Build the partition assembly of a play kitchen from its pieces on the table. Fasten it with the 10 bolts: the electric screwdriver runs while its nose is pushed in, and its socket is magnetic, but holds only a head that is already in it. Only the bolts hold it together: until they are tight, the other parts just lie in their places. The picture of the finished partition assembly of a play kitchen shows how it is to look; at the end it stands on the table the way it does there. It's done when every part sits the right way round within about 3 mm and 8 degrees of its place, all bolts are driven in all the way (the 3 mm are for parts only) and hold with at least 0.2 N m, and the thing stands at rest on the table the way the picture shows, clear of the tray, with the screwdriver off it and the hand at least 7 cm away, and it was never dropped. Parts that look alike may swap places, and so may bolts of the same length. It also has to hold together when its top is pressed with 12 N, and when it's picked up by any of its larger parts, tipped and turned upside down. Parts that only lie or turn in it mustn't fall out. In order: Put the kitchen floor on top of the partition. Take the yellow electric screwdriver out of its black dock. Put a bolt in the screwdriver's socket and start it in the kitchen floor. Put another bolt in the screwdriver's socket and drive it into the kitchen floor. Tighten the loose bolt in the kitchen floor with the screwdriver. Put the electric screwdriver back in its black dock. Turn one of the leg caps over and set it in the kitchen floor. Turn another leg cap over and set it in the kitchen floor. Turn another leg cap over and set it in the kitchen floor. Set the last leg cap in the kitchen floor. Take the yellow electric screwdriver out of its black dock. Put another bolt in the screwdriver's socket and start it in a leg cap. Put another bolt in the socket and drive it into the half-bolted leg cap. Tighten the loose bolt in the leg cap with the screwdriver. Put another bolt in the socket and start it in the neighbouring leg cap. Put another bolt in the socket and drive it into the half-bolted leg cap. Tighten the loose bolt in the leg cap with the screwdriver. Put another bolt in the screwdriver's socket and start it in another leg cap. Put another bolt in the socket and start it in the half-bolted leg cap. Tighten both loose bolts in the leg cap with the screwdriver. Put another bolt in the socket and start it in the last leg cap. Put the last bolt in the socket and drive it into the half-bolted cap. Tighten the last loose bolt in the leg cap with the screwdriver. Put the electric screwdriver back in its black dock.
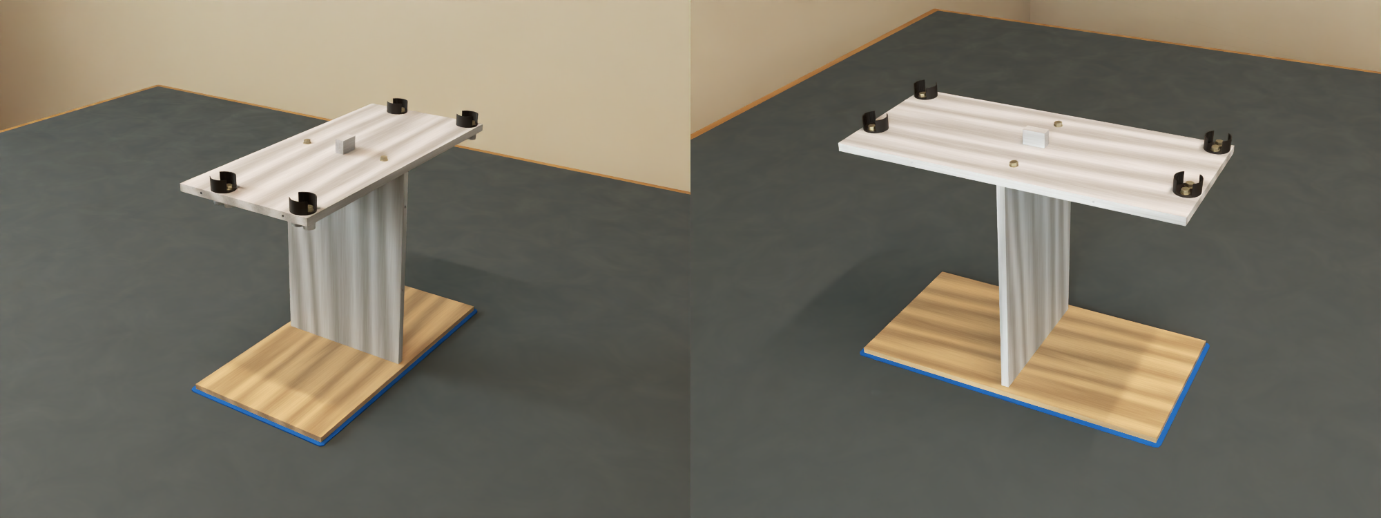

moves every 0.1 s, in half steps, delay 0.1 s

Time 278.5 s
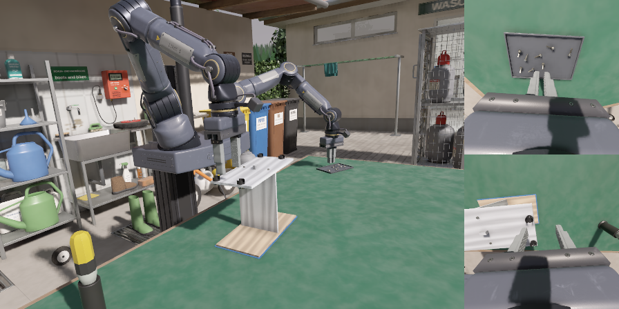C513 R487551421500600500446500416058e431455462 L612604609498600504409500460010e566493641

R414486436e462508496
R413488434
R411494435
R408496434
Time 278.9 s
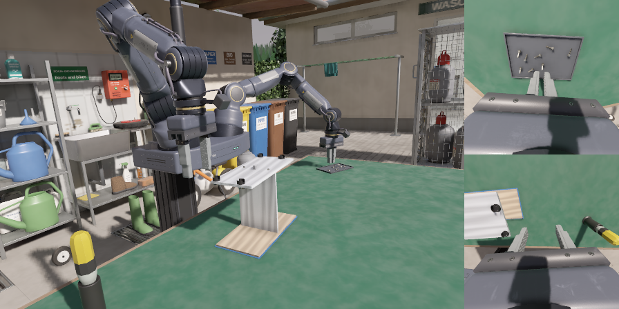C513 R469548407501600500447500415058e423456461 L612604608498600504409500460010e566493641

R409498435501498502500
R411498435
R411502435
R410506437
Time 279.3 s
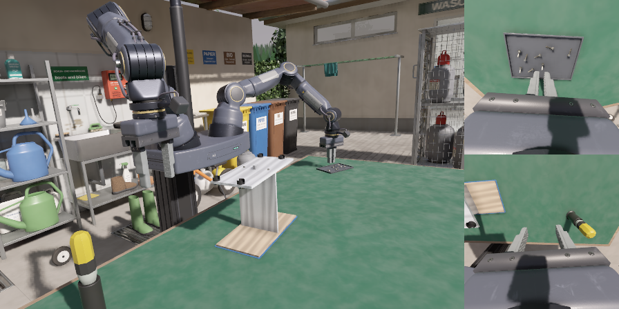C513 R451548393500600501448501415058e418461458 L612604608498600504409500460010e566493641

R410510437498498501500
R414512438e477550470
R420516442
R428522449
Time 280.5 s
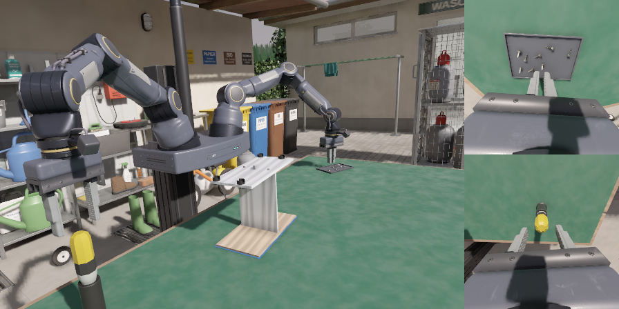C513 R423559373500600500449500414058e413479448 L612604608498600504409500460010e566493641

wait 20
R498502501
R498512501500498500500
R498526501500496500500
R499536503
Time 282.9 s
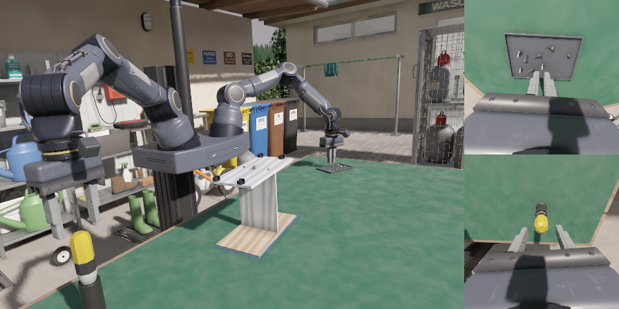C513 R423562372500600500450500413058e413481447 L612604608498600504409500460010e566493641

R499538503
R499538503
R498540505
R499540503
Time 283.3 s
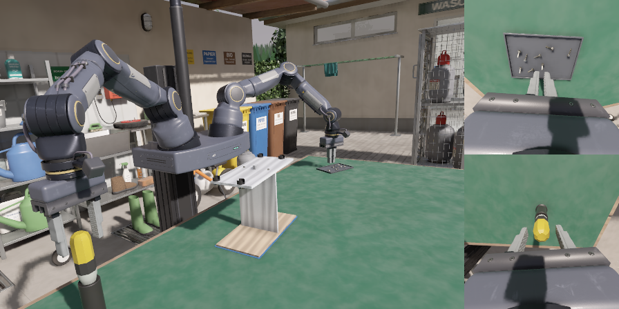C513 R423570373500600500450500413058e413484445 L612604608498600504409500460010e566493641

R499536503
R500532500
R500526500
R500520500
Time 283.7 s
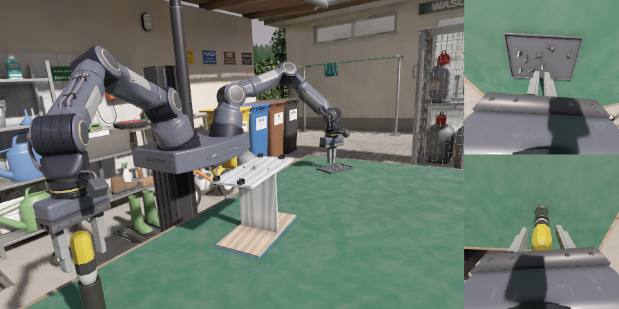C513 R423577373500600500450500413058e413488444 L612604608498600504409500460010e566493641

R500512500
R498504501
hold
R499498503499500498460
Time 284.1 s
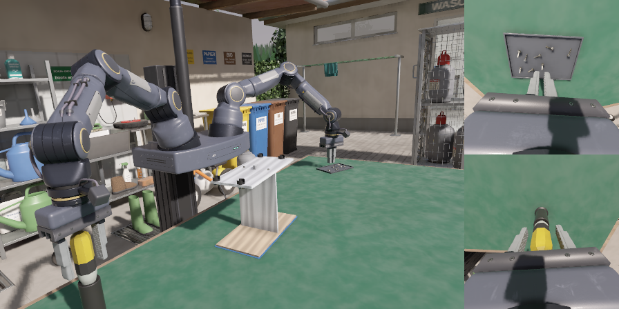C513 R424579372500600500450500413058e413489444 L612604608498600504409500460010e566493641

R499498503499500498460
R499498503500500500460
R498498501500500500460
R498498501500500500464
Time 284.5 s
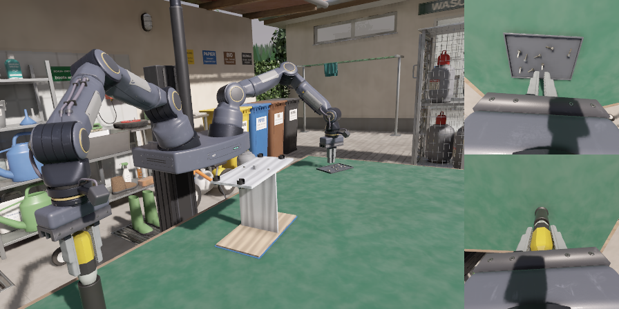C513 R424579373500600500450500413033e413489444 L612604608498600504409500460010e566493641

hold
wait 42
L500506500
L502518495500498500500
L502524495
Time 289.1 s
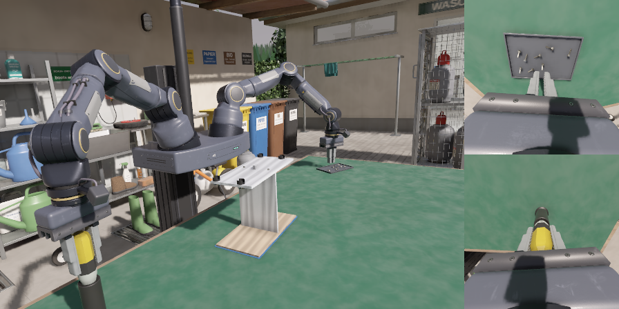C513 R424579373500600500450500413033e413489444 L612605608498600504409500460010e567495641

L501522497
L498516501
L499510503
hold
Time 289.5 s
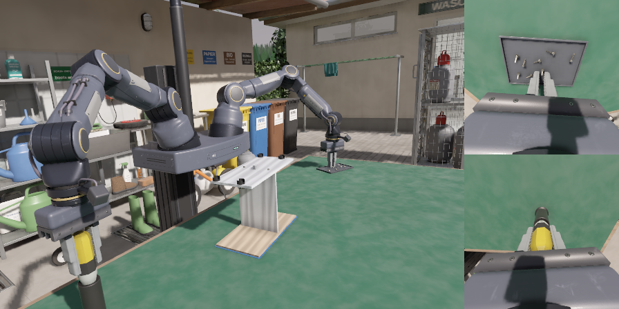C513 R424579373500600500450500413033e413489444 L613610607498600504409500459010e568498640

hold
L499502503499500498491
hold
hold
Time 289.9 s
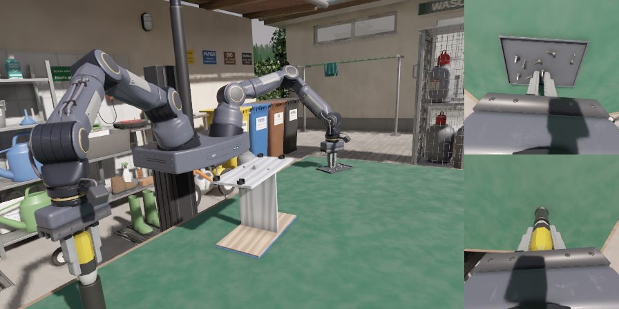C513 R424579373500600500450500413033e413489444 L613610608499600503409500459010e568498640

hold
hold
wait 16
R498494501 L498498501
R498482501 L498490501
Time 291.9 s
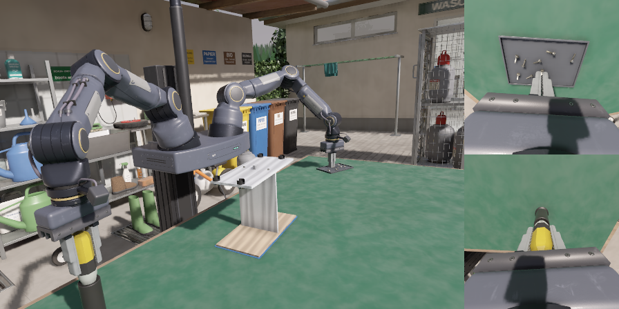C513 R424579373500600500450500413033e413489444 L613610608499600503409500459002e568497640

R498462501 L498480501
R501434502 L496470500
R502416504 L493466492496500502500
R499400503 L484462476493502503500
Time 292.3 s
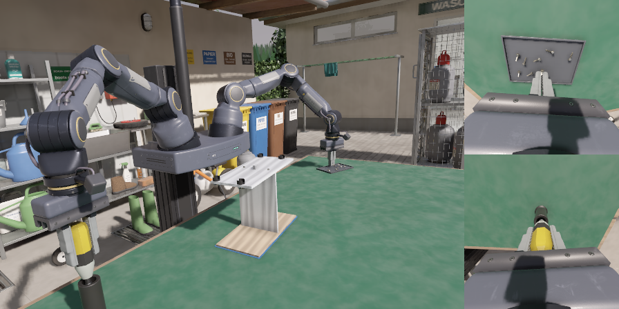C513 R423570372500600500450500413033e413483446 L612605607499600503409500459002e566493641

R499400503 L474462463489506505500
R507410506e500466515 L466462449483510505500
R518422518500498500500 L461464440477512507500e486494523
R534432540 L457466437471514508500
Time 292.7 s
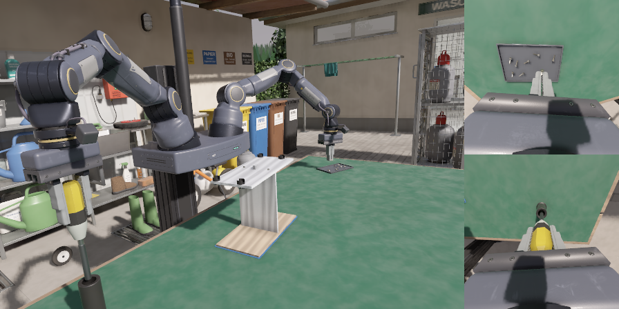C513 R424551373500600500450500413033e413474450 L607597598496600494407494464002e563489643

R552438559500496500500 L458470439468516506500
R563446571500494500500 L459472441467516505500
R570454577500492500500 L458474439467516505500
R575460579502490499500 L457474437465516505500
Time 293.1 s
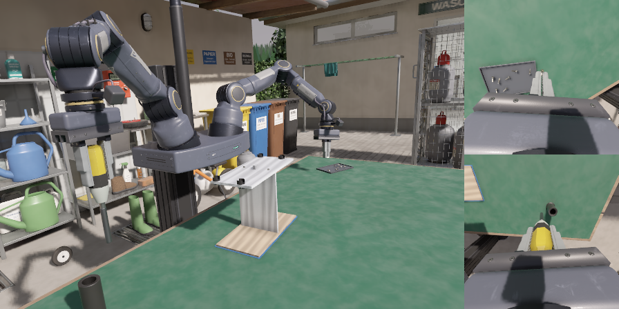C513 R436539385500600500453499411033e414459460 L598591585490596473404483477002e560491650

R575462579502490499500 L458472433465514504500
R575464579502490499500 L458470433467514503500
R572466577500490500500 L458472435468514502500
R575472578500490500500 L457472436466514501500
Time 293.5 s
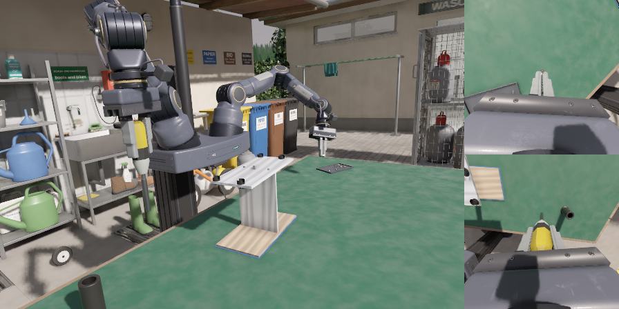C513 R452532402500600500460500408033e417449470 L589585571483586452403477493002e558498655

R577474577500490500500 L457470436465512499500
R577474579502488499500e508484525 L457470436465512499500
R573474578502488499500 L458472435465512499500
R574476580501490497500 L458472435465512499500
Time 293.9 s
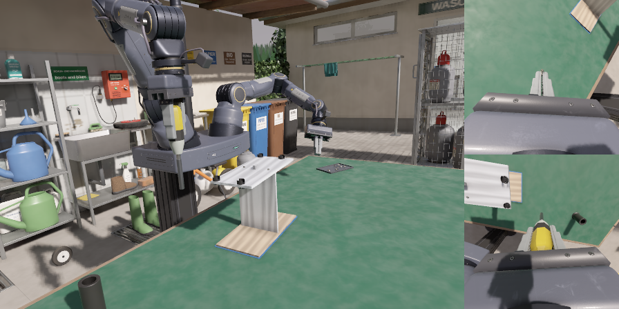C513 R468527418499600500468500405033e419445476 L581580557478572434403478508002e556509659

R574474580499490498500 L459470437466510496500
R574474582500490500500 L459470437466510496500
R572476583500490500500 L461470436464508495500
R572480583502490499500 L459470437464508495500
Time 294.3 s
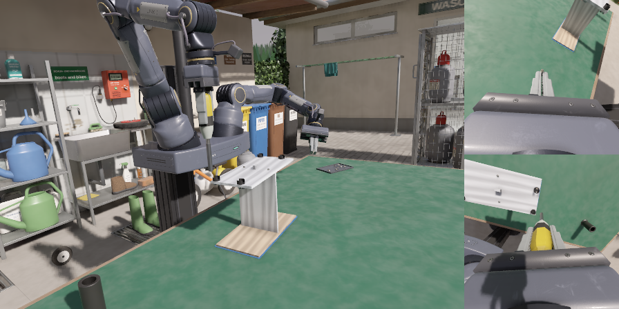C513 R484522435500600500474500403033e422442479 L573574544474555420403483520002e556523659

R572480581502488499500 L460468439465506495500e497572486
R575482584500488500500 L459464437465506495500
R574484582500490500500 L460462439465506495500
R574484580502490499500 L460462439470504495500
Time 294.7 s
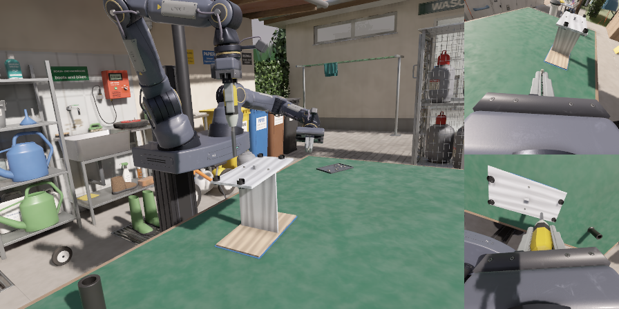C513 R499519452499600500482499402033e429443477 L565567530472534410404493527002e555539655

R575482579502490499500e549514476 L460462439477504496500
R580482580499488498500 L465466445484502498500
R580482580499488498500 L473470455488500498500
R580482584500488500500 L482474466
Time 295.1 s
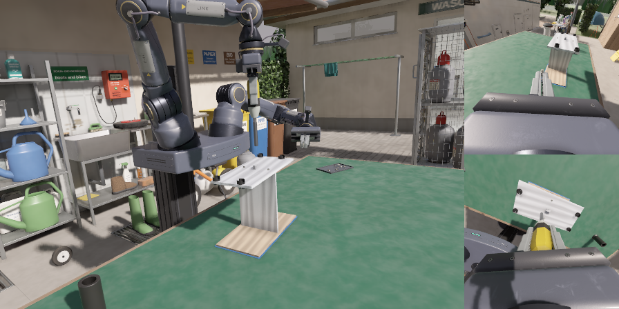C513 R516516469500600500490500400033e441445474 L557560518471521407405500530002e558545648

R576484586502490499500 L488476477
R575488584502490499500 L493480483
R575490584499490498500 L493484488
R576492581499490498500e588524514
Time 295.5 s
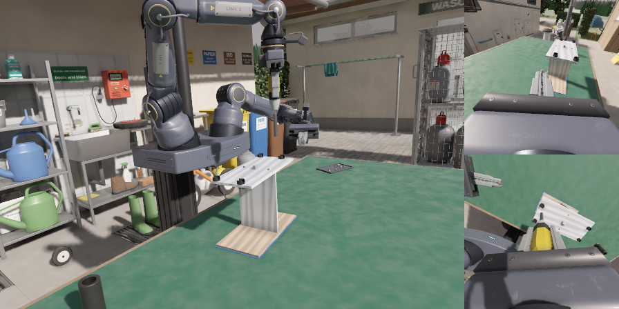C513 R533513486499600500498500400033e458449475 L555555513471519406405501530002e561542645

R574492580499492498500
R568496576502494499500
R560502568 L496498502
R544512549500498500500
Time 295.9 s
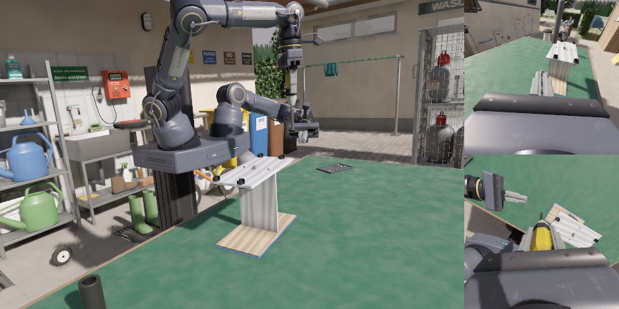C513 R548513503499600500503500400033e475454481 L555555513471519406405501530002e561542645

R525518531499498498500
R509520511
R498520501
R497512497
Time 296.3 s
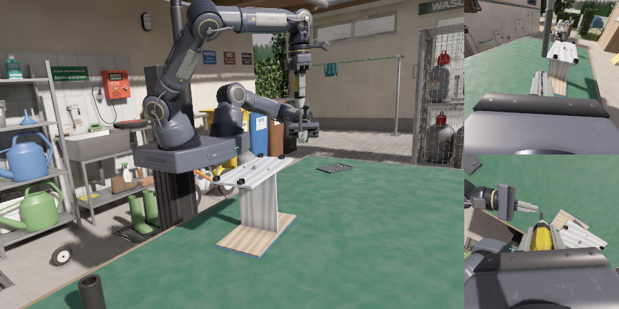C513 R554517509500600500504500400033e480456483 L555555513471519406405501530002e561542645

hold
hold
hold
hold
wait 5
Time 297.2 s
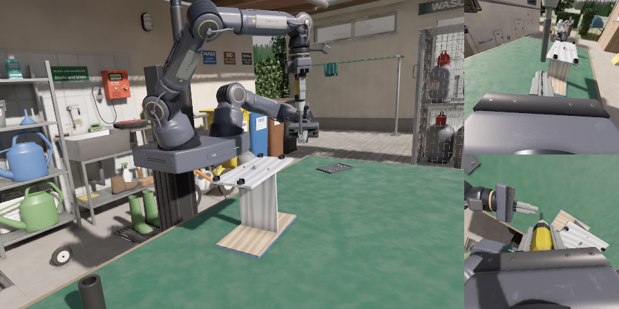C513 R554518508500600500504500400033e480456482 L555555513471519406405501530002e561542645

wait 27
R496496502
R499498507
R502502514
R505504517
R504504516
